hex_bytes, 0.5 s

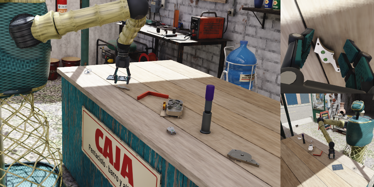R -78 602 2153, 0 100 0, 100 0 -6, 60. Base. Camera 643, 2 30 95, 100 -6 0

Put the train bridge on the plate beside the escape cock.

80280D8D580080080076E800800800
